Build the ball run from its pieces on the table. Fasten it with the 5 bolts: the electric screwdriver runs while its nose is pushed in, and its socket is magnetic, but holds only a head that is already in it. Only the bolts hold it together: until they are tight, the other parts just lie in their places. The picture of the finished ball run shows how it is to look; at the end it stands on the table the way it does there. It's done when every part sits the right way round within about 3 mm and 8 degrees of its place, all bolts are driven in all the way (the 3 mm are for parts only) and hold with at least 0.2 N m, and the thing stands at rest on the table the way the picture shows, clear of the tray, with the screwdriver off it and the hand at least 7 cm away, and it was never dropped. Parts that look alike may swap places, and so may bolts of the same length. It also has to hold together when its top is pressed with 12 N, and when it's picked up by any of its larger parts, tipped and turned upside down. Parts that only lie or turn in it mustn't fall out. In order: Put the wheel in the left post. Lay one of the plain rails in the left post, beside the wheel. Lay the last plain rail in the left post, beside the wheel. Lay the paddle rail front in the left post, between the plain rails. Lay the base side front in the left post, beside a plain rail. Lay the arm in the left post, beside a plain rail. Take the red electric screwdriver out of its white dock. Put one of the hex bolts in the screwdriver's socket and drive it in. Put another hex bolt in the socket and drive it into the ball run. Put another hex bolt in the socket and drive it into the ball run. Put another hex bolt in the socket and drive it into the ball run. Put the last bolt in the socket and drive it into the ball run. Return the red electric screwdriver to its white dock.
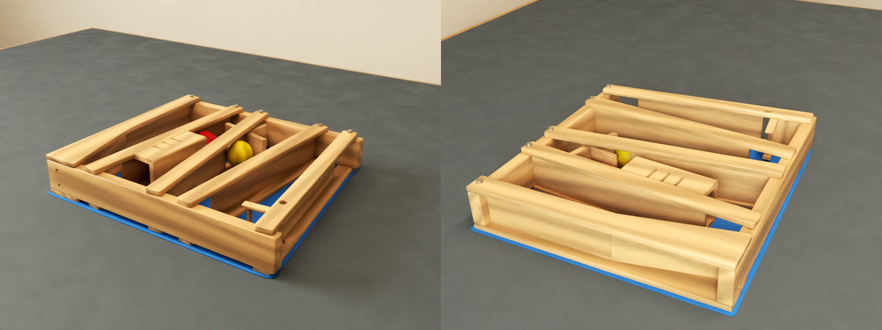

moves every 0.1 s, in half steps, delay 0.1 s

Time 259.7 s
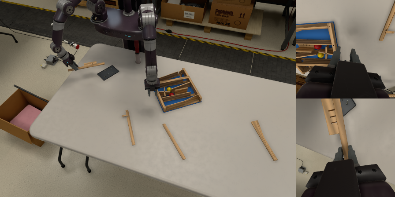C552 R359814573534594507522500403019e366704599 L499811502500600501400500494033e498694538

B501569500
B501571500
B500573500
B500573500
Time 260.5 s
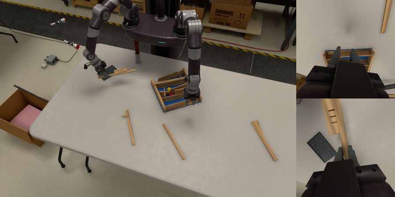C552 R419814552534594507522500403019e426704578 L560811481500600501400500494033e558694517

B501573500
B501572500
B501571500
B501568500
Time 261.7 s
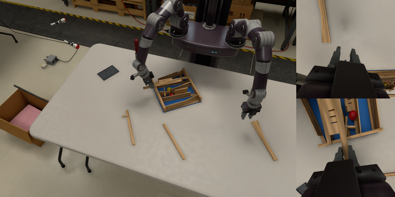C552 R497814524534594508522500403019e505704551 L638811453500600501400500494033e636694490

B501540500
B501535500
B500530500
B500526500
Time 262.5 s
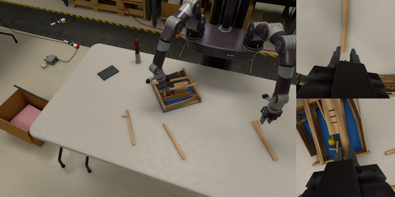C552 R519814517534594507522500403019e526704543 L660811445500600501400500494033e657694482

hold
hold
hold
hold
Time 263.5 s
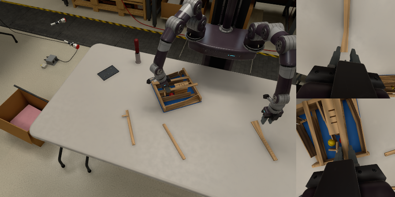C552 R519814517534594507522500403019e527704543 L660811445500600501400500494033e658694482

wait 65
R503510501
R504526499
R504534499500502500500
R506534501
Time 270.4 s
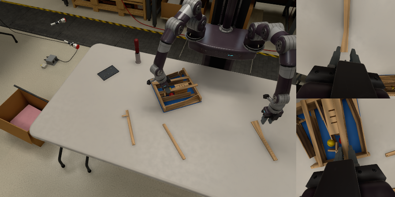C552 R520818516534594508522500403019e526708541 L660811445500600501400500494033e658694482

R506522501
hold
hold
hold
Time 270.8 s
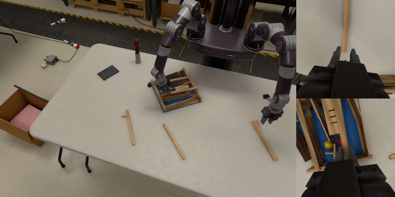C552 R521822516534594507522500402019e526710541 L660811445500600501400500494033e658694482

R498498501
hold
R500502500504500502500
R502506499507500503500
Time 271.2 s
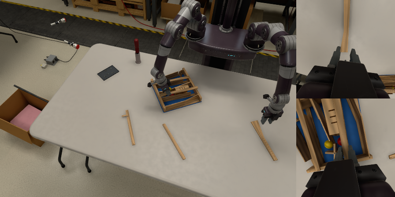C552 R520822516534594507522500402019e526710541 L660811445500600501400500494033e658694482

R502508499509500503500
R499508498509500503500
R500510500507500503500
R500510500506500501500
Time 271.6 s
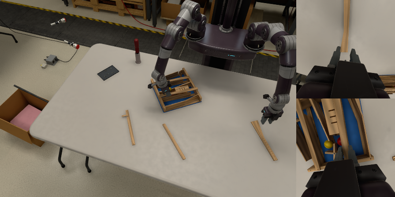C552 R521824516532594514522507403019e527713538 L660811445500600501400500494033e658694482

R501510502506500501500
R501508502507500503500
R500508500506500501500
R500510500504500502500
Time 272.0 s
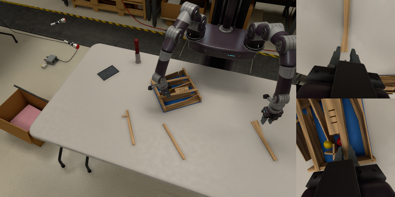C552 R521827515530593519521512403019e527716535 L660811445500600501400500494033e658694482

R501508502e495506489
R501504504
R498502504
R499502506
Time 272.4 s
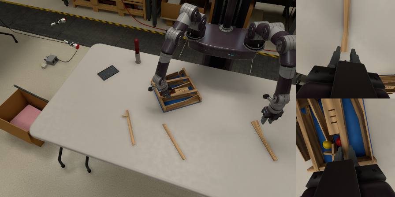C552 R520829515530593520521514403019e526717534 L660811445500600501400500494033e658694481

R499500506
R499500506
R499500506
R500500507497500499500
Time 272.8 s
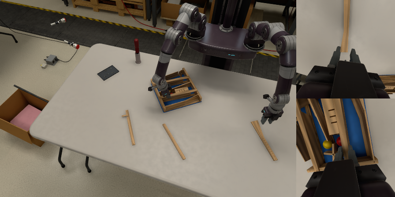C552 R520829516530593519521513403019e526717534 L660811445500600501400500494033e658694481

R498500508494500499500
R498500508492500498500
R500500507489500498500
R500500507489500498500
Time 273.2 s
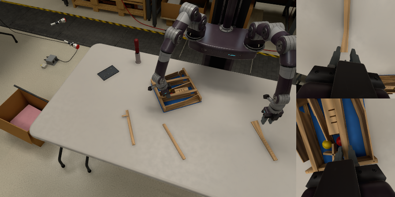C552 R520829516531594515521508403019e525716536 L660811445500600501400500494033e658694481

R501500504492500498500
R501500504493500497500
R502500503
hold
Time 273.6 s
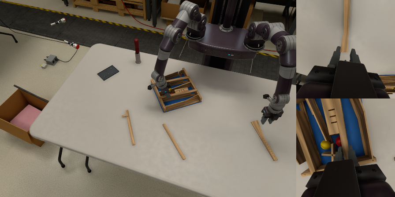C552 R520829516533594507522499402019e524715539 L660811445500600501400500494033e658694481

hold
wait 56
R504500502
hold
R504500502
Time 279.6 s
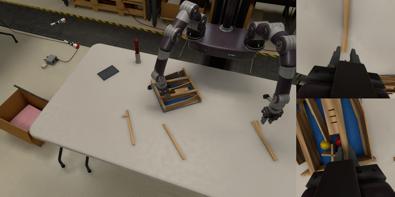C552 R520829516533594507522500402019e525715538 L660811445500600501400500494033e658694481

R504500502500500500515
R502500503500500500514
hold
hold
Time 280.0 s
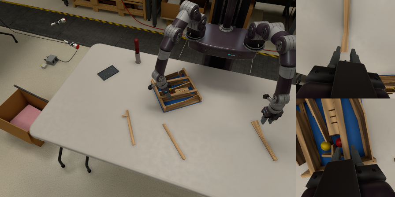C552 R521829516533594507522500402033e525715538 L660811445500600501400500494033e658694481

R500498500
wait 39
R501494502
R501490502
R501480502
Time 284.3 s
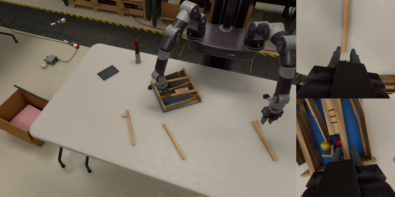C552 R521829516533594507522500402033e525714538 L660811445500600501400500494033e658694481

R501466502500502500500
R501458497503510501500
R499456491506522501500
R498464482509536503500
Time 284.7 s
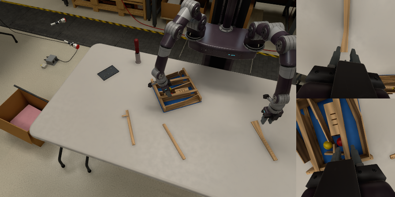C552 R521823516532594507518501402033e526709539 L660811445500600501400500494033e658694481

R497478473513550506504
R497490466516562506500
R497498463517570508500
R496500462517574508500
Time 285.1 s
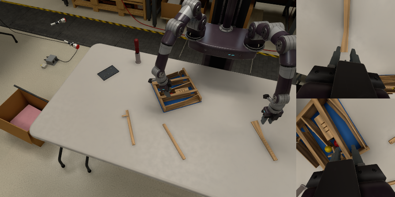C552 R520818509530595504475512404037e527705537 L660811445500600501400500494033e658694481

R496500462516574506500
R496500462515574504500
R498500461514576503500
R499500460512576504500
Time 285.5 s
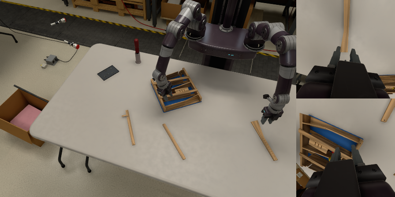C552 R519818500527596500427520434037e528707533 L660811445500600501400500494033e658694481

R498498458512576504505
R499498460513576501500
R498498461512576499500
R498498461511576498500
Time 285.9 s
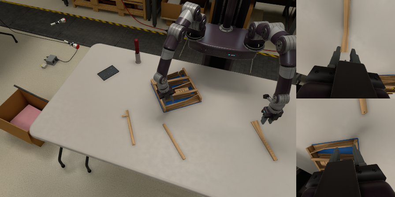C552 R519818491524597495403523487042e529708529 L660811445500600501400500494033e658694481

R499498460509576496500
R499498460509576496500
R499498460509576496500
R499498460508576494503
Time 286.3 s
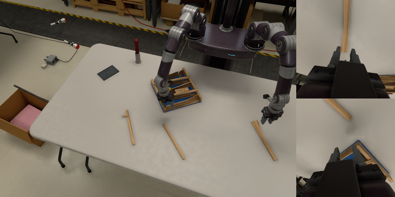C552 R519818482522597491410524537042e529709526 L660811445500600501400500494033e658694481

R498496458507576493500
R498496458507576493496
R499498460506576491500
R502496460507576488500
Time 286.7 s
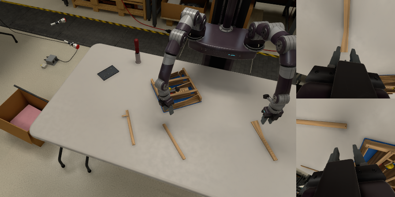C552 R518818473519597486447523582040e530711523 L660811445500600501400500494033e658694481

R501494461507574488500
R501494458505576489500
R501496458506576487500
R501496458504574485500
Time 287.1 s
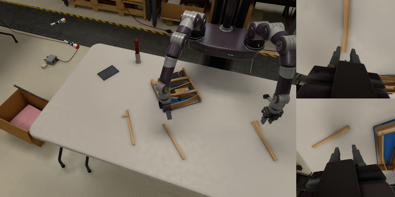C552 R519817462517596480510519598040e531714519 L660811445500600501400500494033e658694481

R501494458504574485500
R501494458503576483500
R502494460502574482500
R503494464502568482500
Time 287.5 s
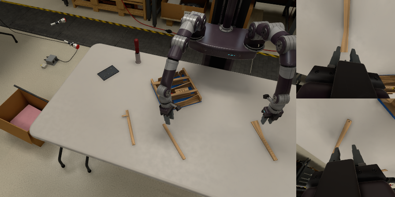C552 R519817454516595475557512581040e532716516 L660811445500600501400500494033e658694481

R501494468503560483500
R499496477502546489500
R499498488500530493500
R501496494499518496500
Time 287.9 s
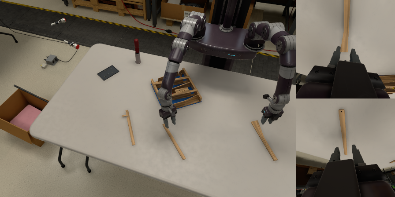C552 R519816446515594470588501548040e533719514 L660811445500600501400500494033e658694481

R502498499
hold
hold
hold
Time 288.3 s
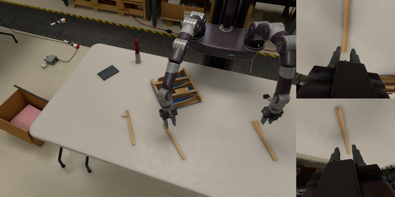C552 R519816445514594469591500541040e533719514 L660811445500600501400500494033e658694481

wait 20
R498506504
R497516507
R494530513
R492544520
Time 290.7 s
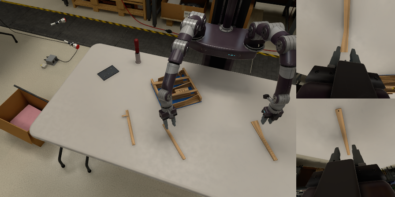C552 R518820446514594469591500541040e533722514 L660811445500600501400500494033e658694481

R491556523
R490562521
R491560516
R495550511498500501503
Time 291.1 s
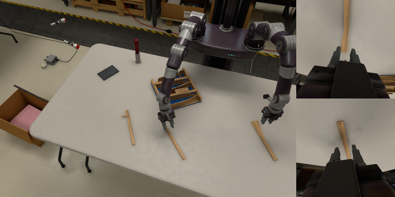C552 R516833450515594469591499541040e531733515 L660811445500600501400500494033e658694481

R499538506
R501526502498500501496
R500516500497500499496
R500508500499500498496
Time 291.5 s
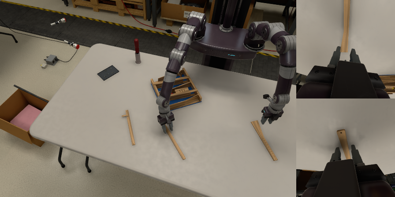C552 R516840450514594469591500541039e531740516 L660811445500600501400500494033e658694481

R501502502500500500496
R501500502498500501496
hold
R500500500500500500497
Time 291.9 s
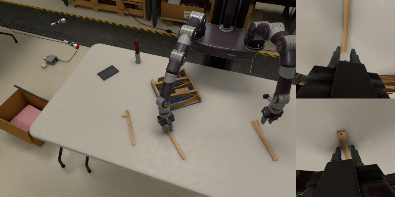C552 R516841450514594468591500541032e531740516 L660811445500600501400500494033e658694481

R500500500500500500496
R500500500500500500496
R501500502500500500496
hold
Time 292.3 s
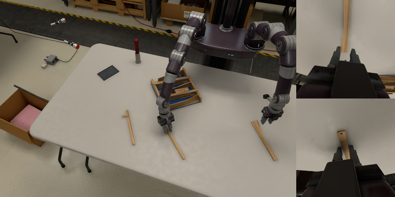C552 R516841450514594469591500541023e531741516 L660811445500600501400500494033e658694481

R501500502500500500496
hold
R501500502500500500496
hold
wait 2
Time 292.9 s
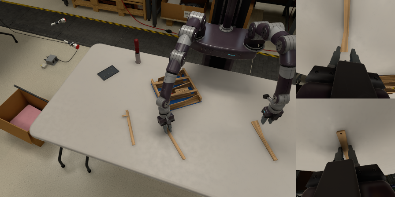C552 R516841450514594469591500541020e531741516 L660811445500600501400500494033e658694481

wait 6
R502500503499500498490
R502496503
R502492503500500500500
R499478503
R499464506500498500500
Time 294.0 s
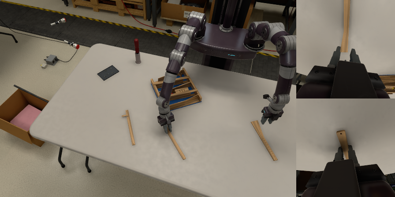C552 R516840450515594469591500541019e531740515 L660811445500600501400500494033e658694481

R499452517501492502500
R499442527502484503500
R498436547505474504500
R497436567507464507500
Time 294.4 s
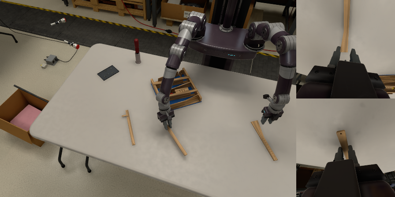C552 R516829454515594470587502549019e530724517 L660811445500600501400500494033e658694481

R498440583508452509500
R498450595510446508500e493436533
R498460602511444505500
R499468607509440503500
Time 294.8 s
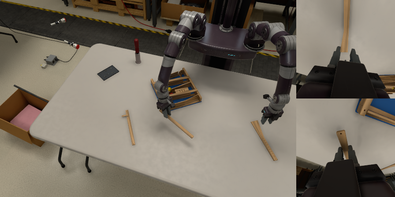C552 R515817472517597481564504576019e528708524 L660811445500600501400500494033e658694481

R498476609508438502500
R499482611509438499500
R503490613507438496500
R503500613506438494500
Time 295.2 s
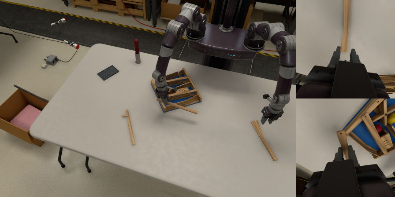C552 R515813495522597494523500597019e526699532 L660811445500600501400500494033e658694481

R504510610506440491500
R506520607504442488500
R506526592502448489500
R504528579501456490500
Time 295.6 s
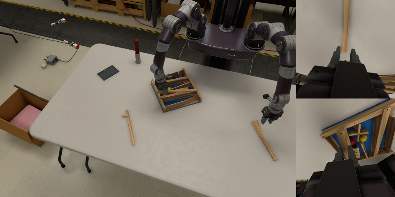C552 R516816518529595507480499598019e521700538 L660811445500600501400500494033e658694481

R503522555502470492500
R502516535501480494500
R502508518
R501502509
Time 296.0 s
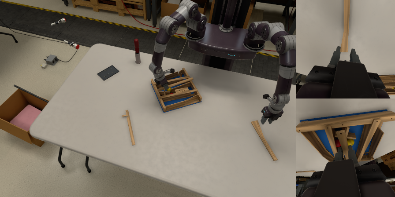C552 R517820528532594513461500592019e519702540 L660811445500600501400500494033e658694481

hold
hold
R501500502
hold
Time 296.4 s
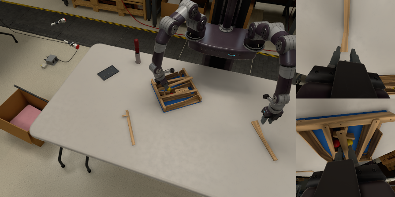C552 R517821529532594514460500592019e518703540 L660811445500600501400500494033e658694481

hold
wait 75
R499508503
R499524503501498497500
R499528503
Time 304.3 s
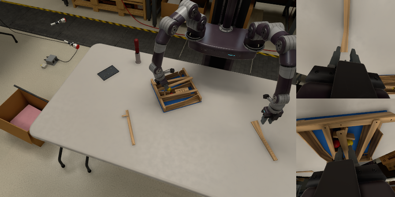C552 R517822529532594514460500592019e517705540 L660811445500600501400500494033e658694481

R498524501
R499514503
R501508502
R501504502
